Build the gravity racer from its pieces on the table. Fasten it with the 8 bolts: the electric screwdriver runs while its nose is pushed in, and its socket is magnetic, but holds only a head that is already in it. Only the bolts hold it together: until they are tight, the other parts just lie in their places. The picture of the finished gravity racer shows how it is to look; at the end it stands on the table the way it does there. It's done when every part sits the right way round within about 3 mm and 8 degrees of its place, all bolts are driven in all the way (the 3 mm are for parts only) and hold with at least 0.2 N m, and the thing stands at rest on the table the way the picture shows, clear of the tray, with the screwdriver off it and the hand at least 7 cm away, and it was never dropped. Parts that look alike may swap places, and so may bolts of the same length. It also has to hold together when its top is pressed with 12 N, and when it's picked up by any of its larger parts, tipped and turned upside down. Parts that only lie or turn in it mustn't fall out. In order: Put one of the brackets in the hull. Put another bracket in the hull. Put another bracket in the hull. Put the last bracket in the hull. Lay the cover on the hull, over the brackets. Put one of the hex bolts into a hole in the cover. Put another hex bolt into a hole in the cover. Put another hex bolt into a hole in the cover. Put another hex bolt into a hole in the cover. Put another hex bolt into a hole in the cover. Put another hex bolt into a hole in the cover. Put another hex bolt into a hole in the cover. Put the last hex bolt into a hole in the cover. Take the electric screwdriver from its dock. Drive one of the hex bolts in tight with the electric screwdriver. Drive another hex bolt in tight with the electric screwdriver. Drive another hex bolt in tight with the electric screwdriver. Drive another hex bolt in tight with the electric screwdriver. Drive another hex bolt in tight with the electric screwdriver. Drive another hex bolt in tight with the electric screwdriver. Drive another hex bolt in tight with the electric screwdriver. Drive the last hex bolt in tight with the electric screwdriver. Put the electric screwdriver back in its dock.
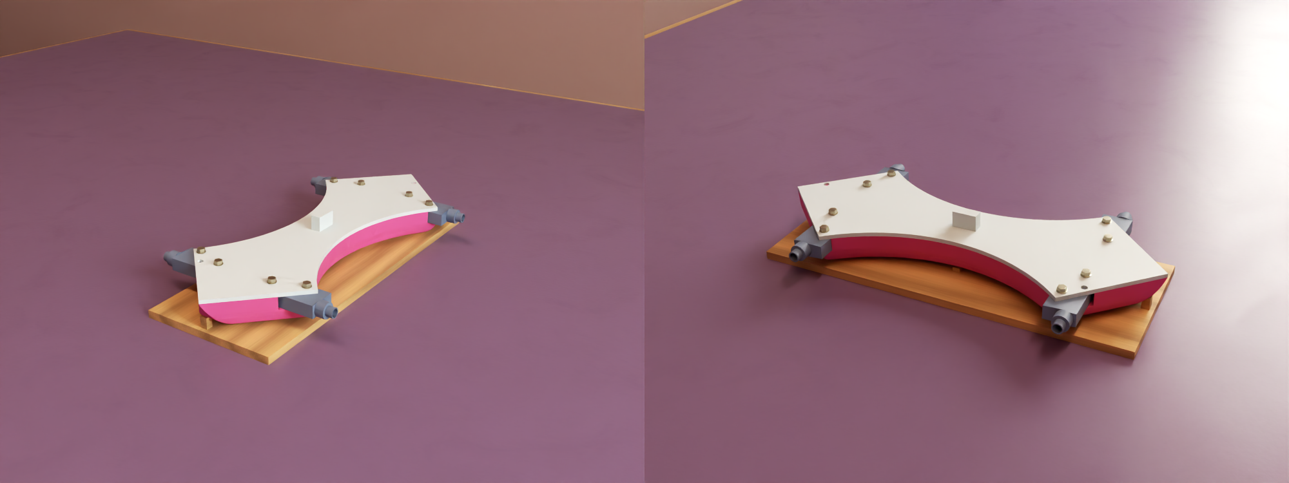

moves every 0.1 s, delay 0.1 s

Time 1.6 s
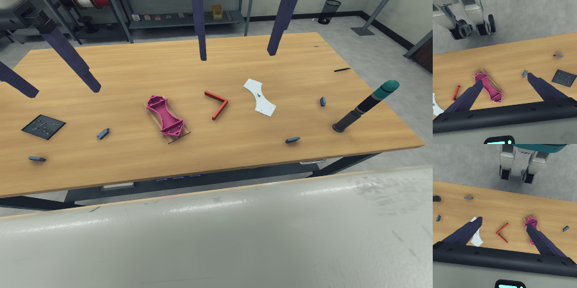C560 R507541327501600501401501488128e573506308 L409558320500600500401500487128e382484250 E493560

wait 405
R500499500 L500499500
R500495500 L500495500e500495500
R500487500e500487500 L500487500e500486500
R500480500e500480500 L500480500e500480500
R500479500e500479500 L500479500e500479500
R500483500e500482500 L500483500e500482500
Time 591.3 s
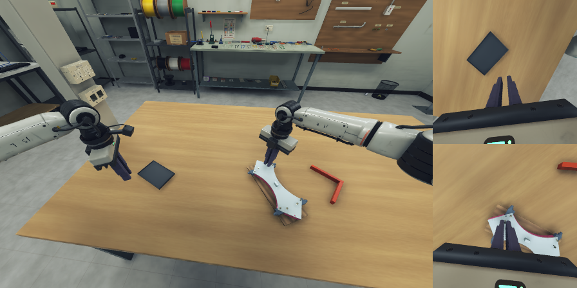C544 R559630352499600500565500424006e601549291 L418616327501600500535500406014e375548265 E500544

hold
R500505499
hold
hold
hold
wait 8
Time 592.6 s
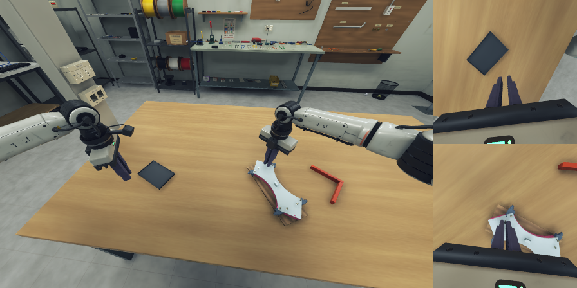C544 R559630353499600501566501424006e601549292 L418616327501600500535500406014e375548266 E500544

hold
R500506499
hold
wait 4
R501505498
R501504498
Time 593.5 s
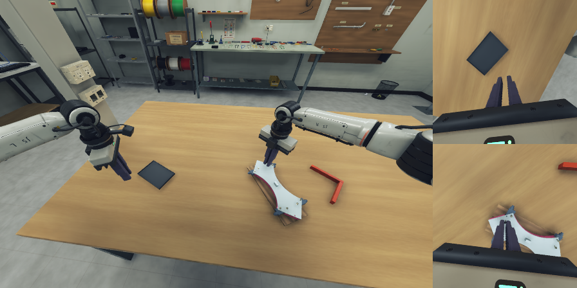C544 R559630353499600501566501424006e601549292 L418616327501600500535500406014e375548266 E500544

R501503498
R501502498
R501502497
hold
hold
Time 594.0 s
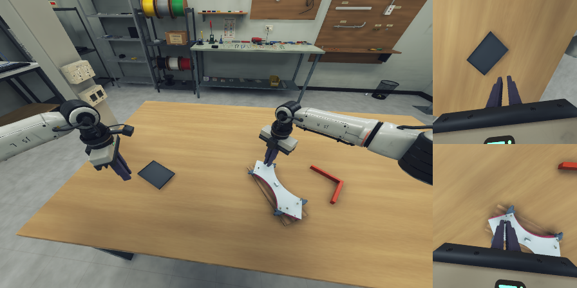C544 R559630352499600501566501425006e601549291 L418616327501600500535500406014e375548265 E500544

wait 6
R500501499
hold
R500502499
hold
hold
hold
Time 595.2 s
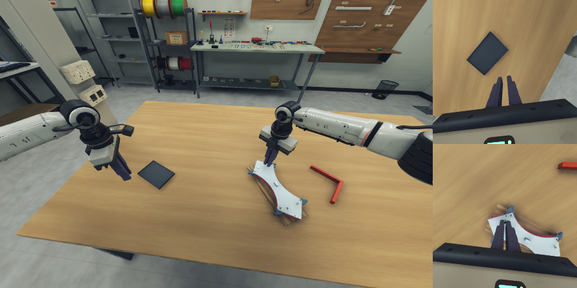C544 R559630352499600500566501424006e601549291 L418616327501600500535500406014e375548265 E500544

hold
hold
hold
Re500505499
hold
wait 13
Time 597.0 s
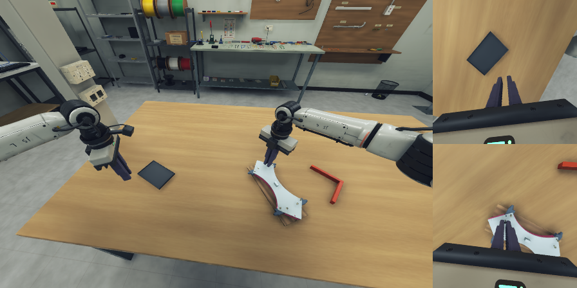C544 R559630352499600500566501424006e601550291 L418616327501600500535500406014e375548265 E500544

hold
hold
hold
hold
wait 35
R500500499
